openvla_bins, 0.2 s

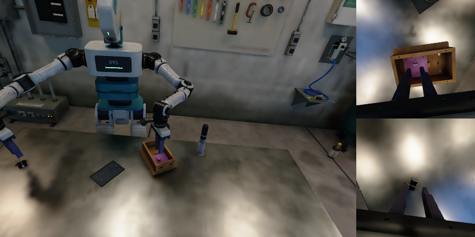R -792 170 977, 0 76 65, 87 31 -37, 37. L -100 166 1064, -8 82 56, -49 -52 70, 25. Base. Camera 855, 9 -83 -56

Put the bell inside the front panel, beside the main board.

127 136 141 133 156 148 74 128 128 128 128 128 128 49 128 128 128
